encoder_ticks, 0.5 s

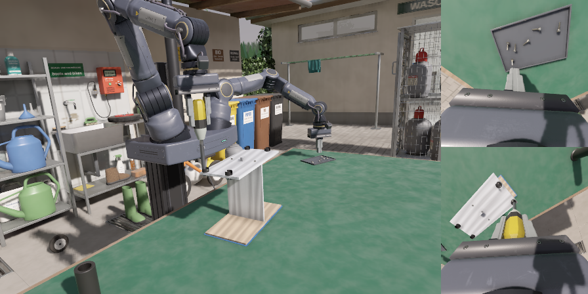R joints 31 13 22 101 -27 66 31, 414 -345 335, 0 -1 -100, -49 -87 0, 33. L joints 72 64 48 73 110 -58 -54, 419 563 38, 0 0 -100, -71 -70 0, 0. Torso joints 596. Base. Camera 929 -908 436, -61 76 -23, 79 61 -7
2402,2194,2303,3192,1737,2800,2400,33,2864,2778,2590,2876,3296,1386,1433,0,596,0,0,2048

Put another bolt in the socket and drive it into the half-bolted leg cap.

2400,2192,2303,3194,1738,2802,2401,0,2864,2778,2590,2877,3296,1387,1433,0,595,0,0,2048
